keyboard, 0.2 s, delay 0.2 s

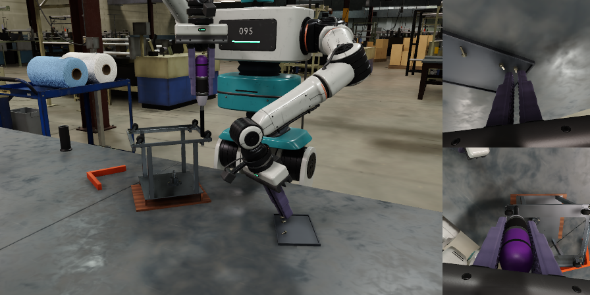R -51 139 991, 0 100 -1, -99 0 -15, 33. L 165 436 885, 42 87 26, -52 0 85, 8. Base. Camera 459, 0 29 96, 100 0 0

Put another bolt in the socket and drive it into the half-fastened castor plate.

R> f1 x10 L> d1 f1 x8
